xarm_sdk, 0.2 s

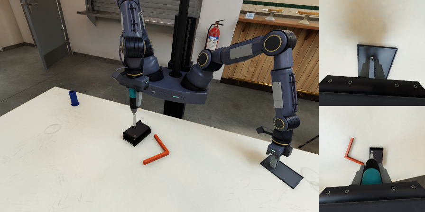R 487 -52 1010, 2 0 -100, -19 -98 0, 33. L 380 593 779, 12 17 -98, -81 59 0, 11. Base. Camera 1037 223 1420, -78 -24 -57, -33 94 6
right.set_servo_cartesian([487.4, -52.3, 1010.0, -179.9, -1.3, -10.8])
right.set_gripper_position(257)
left.set_servo_cartesian([380.0, 592.7, 778.7, 179.8, 12.1, -126.0])
left.set_gripper_position(84)
base.move(0.0, 0.0, 0.0)

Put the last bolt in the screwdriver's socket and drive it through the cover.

right.set_servo_cartesian([487.2, -52.2, 1011.0, -179.9, -1.3, -10.8])
right.set_gripper_position(1)
left.set_servo_cartesian([379.6, 592.3, 775.4, 179.8, 12.1, -126.0])
base.move(0.0, 0.1, 0.0)
